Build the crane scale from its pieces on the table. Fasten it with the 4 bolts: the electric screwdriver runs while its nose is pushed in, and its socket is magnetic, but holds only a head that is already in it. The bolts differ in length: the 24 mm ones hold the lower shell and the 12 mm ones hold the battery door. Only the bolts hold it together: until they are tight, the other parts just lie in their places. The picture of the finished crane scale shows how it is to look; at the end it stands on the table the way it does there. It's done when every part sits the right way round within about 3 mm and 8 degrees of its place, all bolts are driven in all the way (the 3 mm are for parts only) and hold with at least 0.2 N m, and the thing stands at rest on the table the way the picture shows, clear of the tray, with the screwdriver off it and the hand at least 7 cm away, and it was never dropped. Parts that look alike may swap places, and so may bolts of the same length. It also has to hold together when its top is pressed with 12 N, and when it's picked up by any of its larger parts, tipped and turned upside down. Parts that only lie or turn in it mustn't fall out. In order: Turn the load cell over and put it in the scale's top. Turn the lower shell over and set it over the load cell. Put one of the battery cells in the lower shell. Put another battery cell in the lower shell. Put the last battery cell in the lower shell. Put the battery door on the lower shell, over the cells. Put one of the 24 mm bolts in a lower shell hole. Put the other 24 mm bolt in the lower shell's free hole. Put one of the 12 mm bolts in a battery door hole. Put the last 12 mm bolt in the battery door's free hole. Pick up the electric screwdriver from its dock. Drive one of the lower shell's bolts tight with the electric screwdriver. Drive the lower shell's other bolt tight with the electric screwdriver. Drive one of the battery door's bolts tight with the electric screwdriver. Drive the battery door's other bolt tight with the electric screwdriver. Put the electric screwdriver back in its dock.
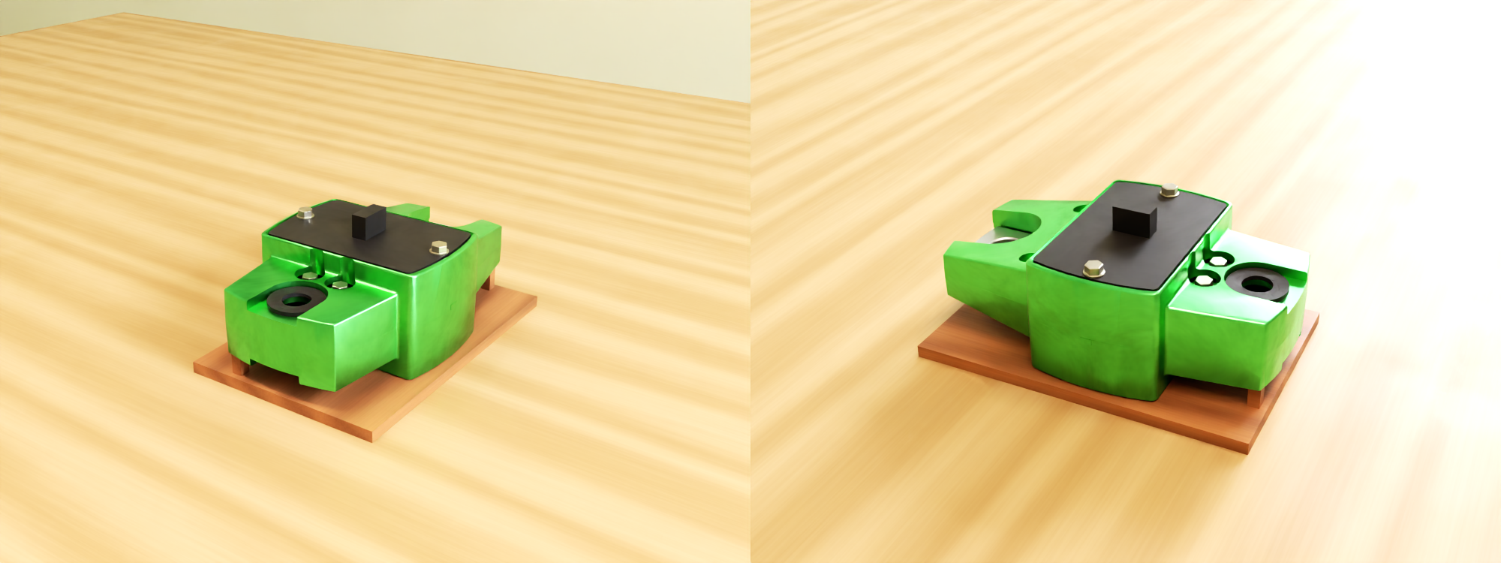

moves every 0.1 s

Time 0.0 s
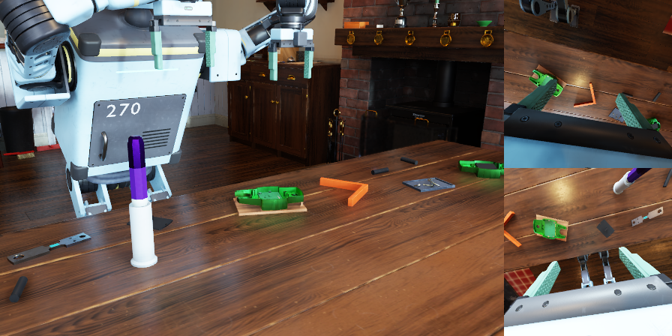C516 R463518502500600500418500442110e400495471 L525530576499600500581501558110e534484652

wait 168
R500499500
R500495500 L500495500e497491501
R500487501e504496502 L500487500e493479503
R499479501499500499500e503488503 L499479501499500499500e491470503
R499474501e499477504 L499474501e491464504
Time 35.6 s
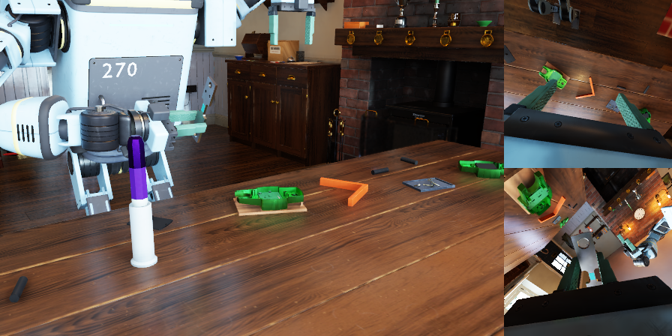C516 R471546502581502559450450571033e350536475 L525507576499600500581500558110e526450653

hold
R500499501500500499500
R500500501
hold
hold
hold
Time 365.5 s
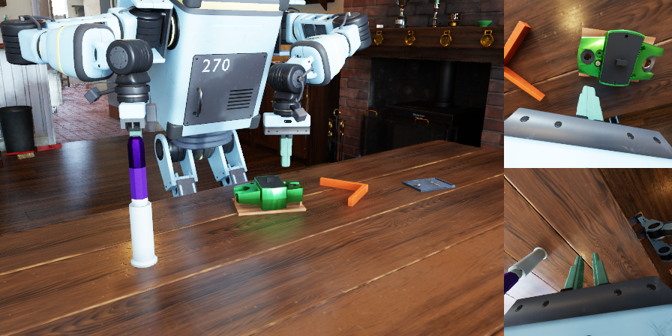C516 R438566490500600500484500599017e370504526 L519581536499600500400499493000e568499590

hold
hold
hold
hold
hold
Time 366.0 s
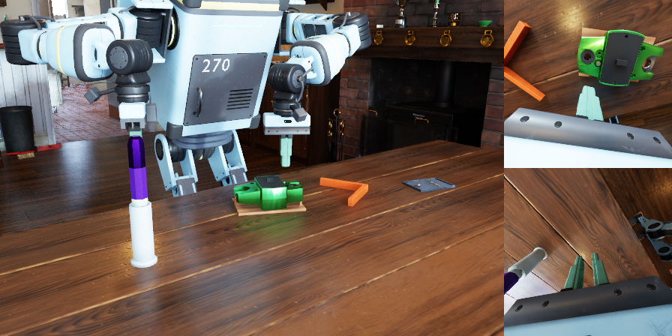C516 R438566490500600500484500599017e370504526 L519581536499600500400499493000e568499590

hold
hold
hold
hold
hold
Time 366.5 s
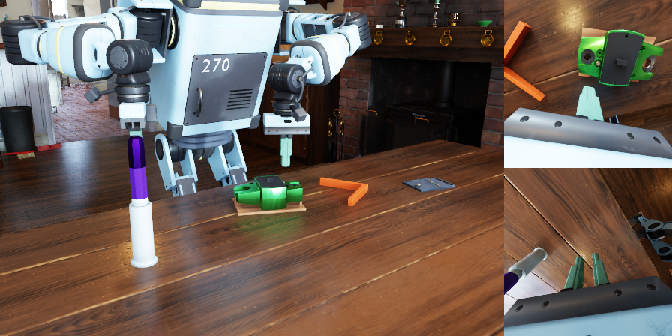C516 R438566490500600500484500599017e370504526 L519581536499600500400499493000e568499590

hold
hold
hold
hold
hold
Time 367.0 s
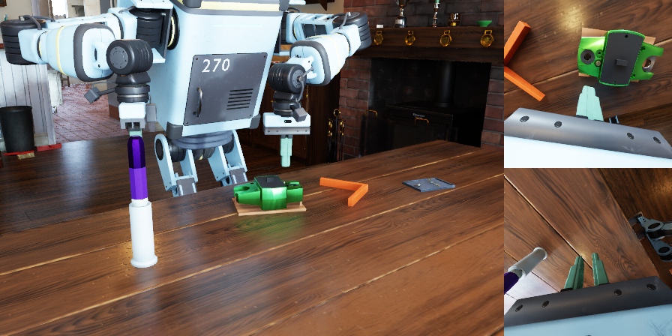C516 R438566490500600500484500599017e370504526 L519581536499600500400499493000e568499590

hold
hold
hold
hold
hold
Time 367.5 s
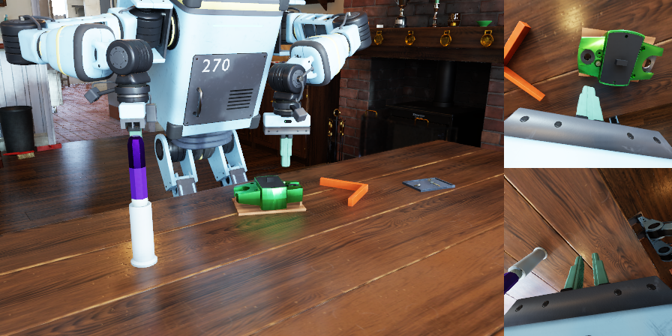C516 R438566490500600500484500599017e370504526 L519581536499600500400499493000e568499590

hold
hold
hold
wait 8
L500500500500500500515
L505501501500495500500
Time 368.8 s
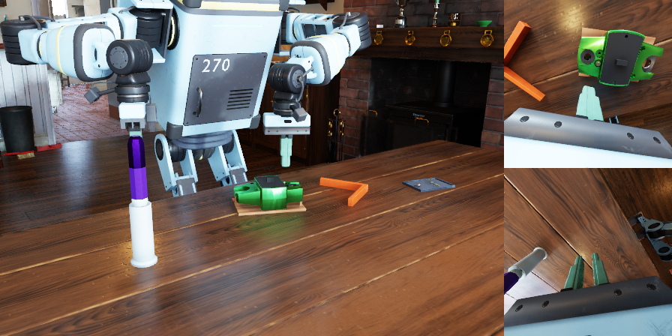C516 R438566490500600500484500599017e370504526 L519581536499600500400499493000e568499590

L512501502500489500500
L520502503500481500500
L527504504500474500500
L530505505500470500500
L531505505500469500500e517498513
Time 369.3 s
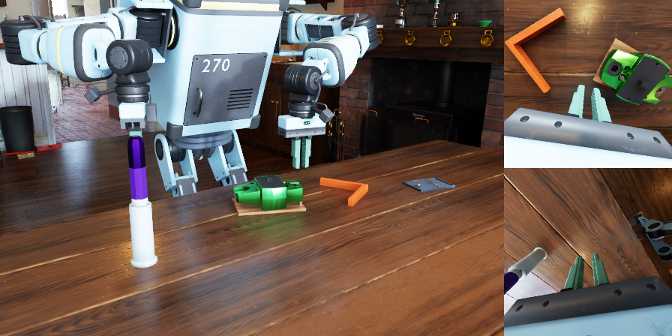C516 R438566490500600500484500599017e370504526 L531582538499600500411500455015e575500595

L531504505500470500500
L531503505500470500500
L532504505500470500500
L533503505500470500500e514498513
L533503505500470500500
